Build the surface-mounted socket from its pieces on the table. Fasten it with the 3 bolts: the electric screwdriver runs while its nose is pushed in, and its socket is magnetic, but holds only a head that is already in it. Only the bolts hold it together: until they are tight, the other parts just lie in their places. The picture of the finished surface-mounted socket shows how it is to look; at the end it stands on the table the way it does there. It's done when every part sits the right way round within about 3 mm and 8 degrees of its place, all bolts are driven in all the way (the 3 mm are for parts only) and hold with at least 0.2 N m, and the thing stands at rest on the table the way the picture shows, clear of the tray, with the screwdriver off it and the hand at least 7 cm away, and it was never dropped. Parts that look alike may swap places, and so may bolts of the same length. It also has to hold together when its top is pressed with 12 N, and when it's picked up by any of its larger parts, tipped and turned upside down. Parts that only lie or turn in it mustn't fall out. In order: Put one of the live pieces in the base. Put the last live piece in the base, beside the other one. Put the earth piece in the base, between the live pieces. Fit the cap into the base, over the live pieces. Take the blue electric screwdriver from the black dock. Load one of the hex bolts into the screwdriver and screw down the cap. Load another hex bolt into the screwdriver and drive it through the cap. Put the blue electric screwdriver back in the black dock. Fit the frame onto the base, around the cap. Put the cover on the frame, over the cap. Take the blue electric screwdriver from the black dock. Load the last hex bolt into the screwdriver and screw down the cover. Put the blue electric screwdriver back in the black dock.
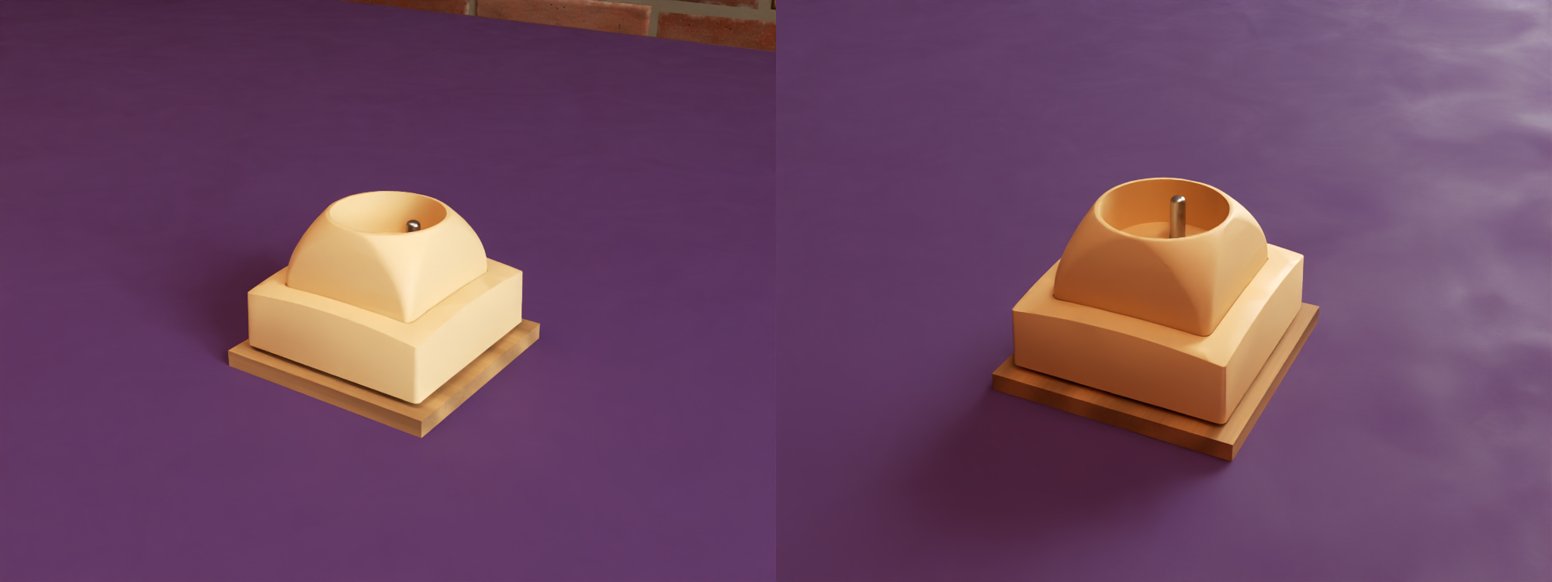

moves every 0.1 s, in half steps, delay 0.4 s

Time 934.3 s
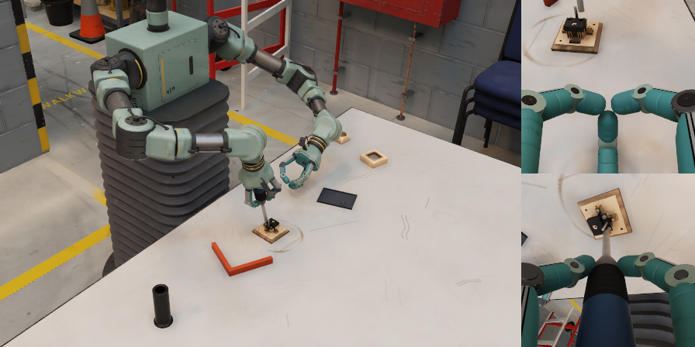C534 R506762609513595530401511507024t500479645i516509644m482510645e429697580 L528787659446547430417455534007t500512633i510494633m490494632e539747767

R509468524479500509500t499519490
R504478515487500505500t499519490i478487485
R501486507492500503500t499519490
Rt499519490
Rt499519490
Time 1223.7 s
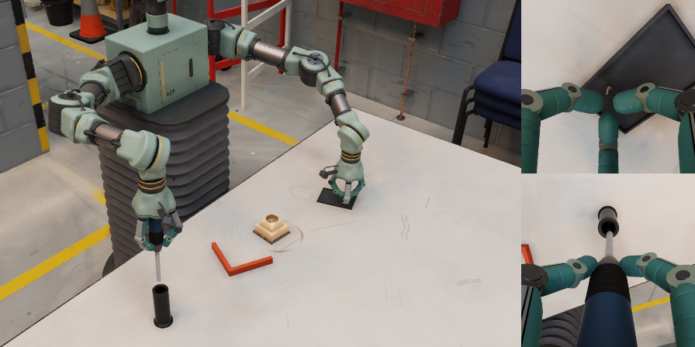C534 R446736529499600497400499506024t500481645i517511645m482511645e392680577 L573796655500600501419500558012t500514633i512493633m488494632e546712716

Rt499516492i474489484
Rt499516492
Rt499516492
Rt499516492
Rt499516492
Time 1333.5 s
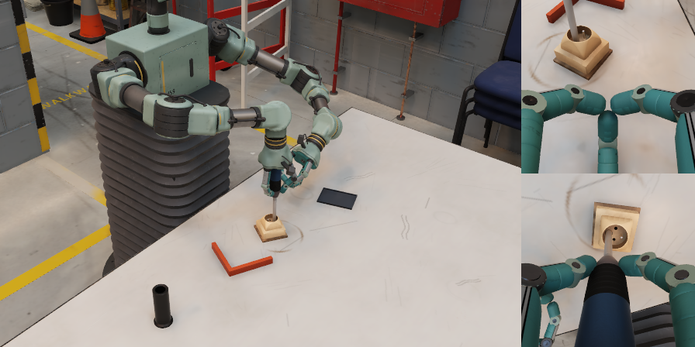C534 R516762619502600501400502506024t500480645i517510645m482510645e450690593 L526780652445547431418456535007t500511633i510494633m490494632e543744761

R472500507494502479500t498520489
R477502526476502483500t498520490m526485483
R489502541465504492500t498520489m526485482
R502500552458504502500t498520490m527484482
R511498547460504511500t498520490i479487487m527484481
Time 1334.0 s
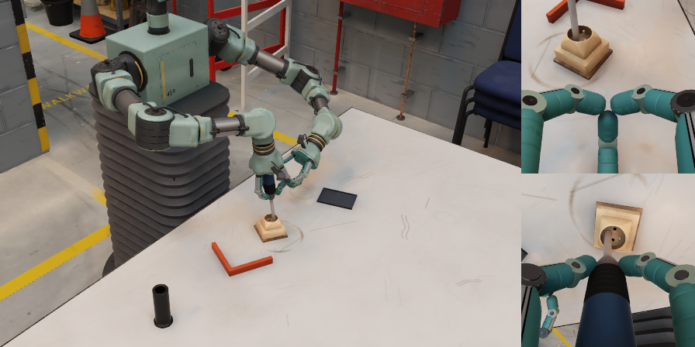C534 R512762616515599509401514507024t500480645i517510645m482510645e438695585 L526780652445547431418456535007t500511633i510494633m490494632e543744761

R517498538468504515500t498520490
R509498521482502509500t498520490m527484482
R492498506495500497500t498520490
R476500486512496483500t498520490
R466500466529494472500t498520490
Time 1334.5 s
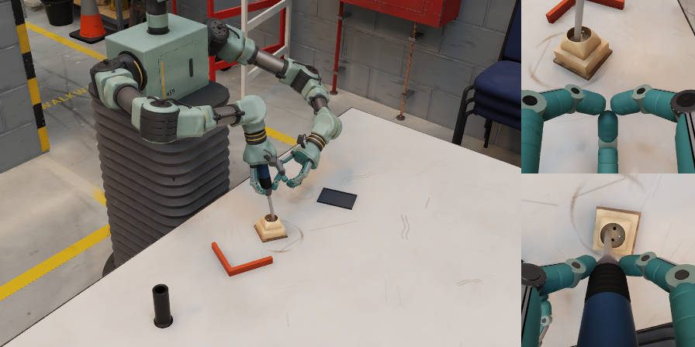C534 R510763623519597486402520505024t500480645i517510645m482510645e445689590 L526780652445547431418456535007t500511633i510494633m490494632e543744761

R466500448544494475500t498520490
R478502436554492485500t498520490i479488487m526484482
R493500437555492495500t498520489
R505500451544494501500t498520490
R508498468529496505500t498520490e486516495
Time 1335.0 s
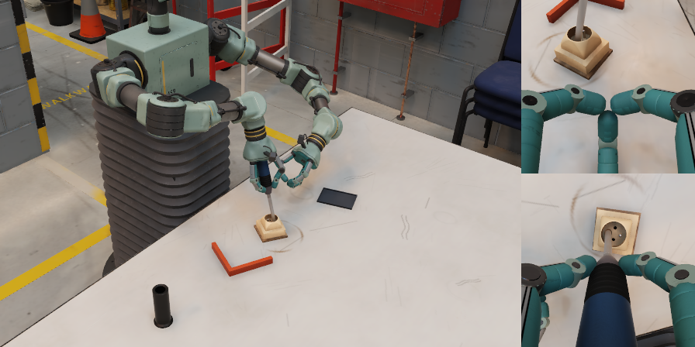C534 R509763624523596485403524504024t500480645i517509645m483510645e443690588 L526780652445547431418456535007t500511633i510494633m490494632e543744761

Rt498520490m525484483
R502492496t498519490
R498488501t498519490m526483482
Rt498519490
R497490502t498520490
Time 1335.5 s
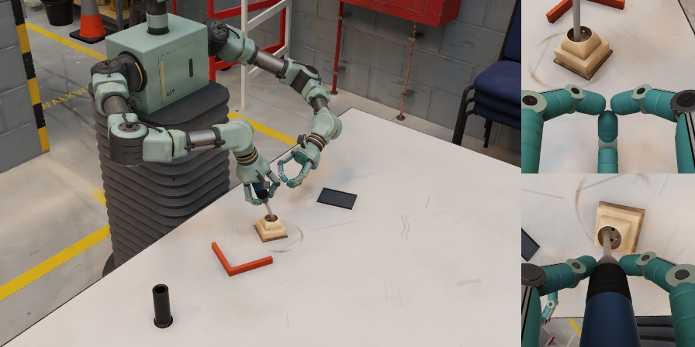C534 R507764613528594520404526509024t500480645i518509645m483510645e425700579 L526780652445548431418456535007t500511633i510494633m490494632e543744761

Rt498520490i478488487
R498494501t498520490i478488486
Rt498519490
Rt498519490
Rt498519490
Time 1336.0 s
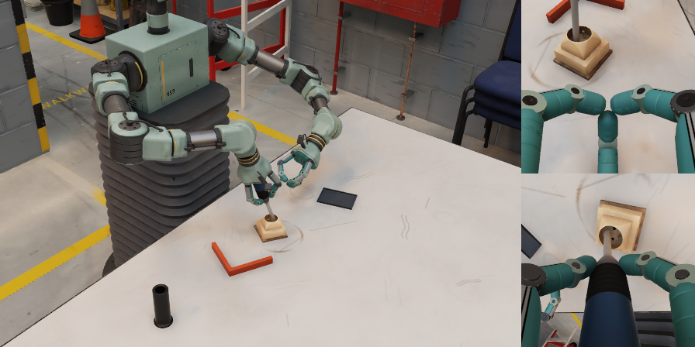C534 R508763612527594522404525509024t500480645i518509645m483510645e425699579 L526780652445547431418456535007t500511633i510494633m490494632e543744761

Rt498519490
Rt498519490m526482482
Rt498519490
Rt498519490m525483482
Rt498519490i477489486
Rt498519490
Rt498519490
Rt498519490m525483483
Rt498519490
Rt498519490
Rt498519490
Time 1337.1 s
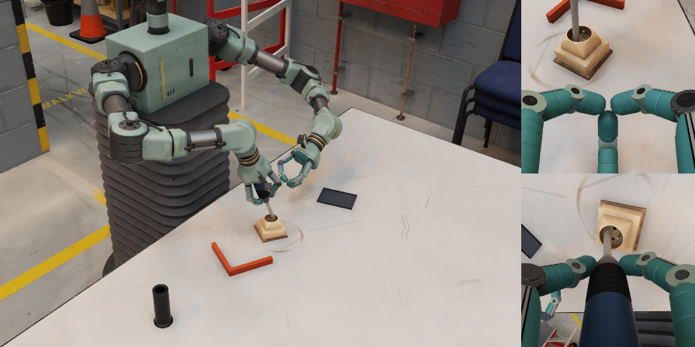C534 R508763612527594522404525509024t500480645i517510645m483510645e425699579 L526780652445547431418456535007t500511633i510494633m490494632e543744761

Rt498519490
Rt498519490
Rt498519490
Rt498519490
Rt498519490
Rt498519490
Rt498519490
Rt498519490
Rt498519490
Rt498519490
Rt498519490
Rt498519490
Rt498519490
Rt498519490
Rt498519490
Rt498519490
Rt498519490
Rt498519490
Rt498519490
Rt498519490
Rt498519490
Rt498519490
Rt498519490
Rt498519490
Rt498519490i477488485
Rt498519490m524483483
Rt498519490
Rt498519490
Rt498519490
Rt498519490
Rt498519490
Rt498519490
Rt498519490
R498494501t498519490
R498488501t498519490
R500480503498500501500t498519490
R505470506494500505500t498519490
R511464511489500511500t498519490
R518458516485500517500t498519490
R520458520483500521500t498519490
R522456521482500522500t498519490
